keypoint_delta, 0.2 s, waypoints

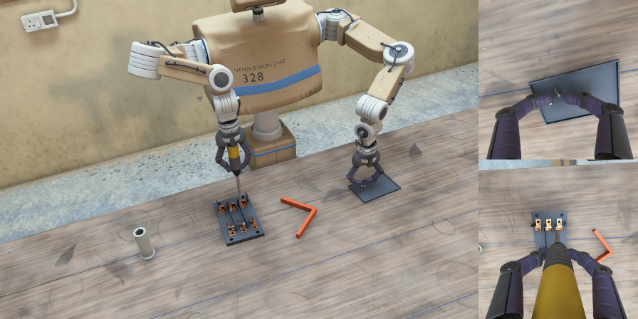R -110 829 1042, 2 100 0, 98 -1 21, 26, tips 0 -22 146, 0 21 146. L 317 1007 1105, 0 100 1, 99 0 15, 14, tips 0 16 130, 0 -15 131. Base. Camera 1025, -7 61 79, 99 12 0

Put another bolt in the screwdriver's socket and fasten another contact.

R500499500514500503485500497t500521492i500467483 L500500500496500499504500501t500500500i500500500
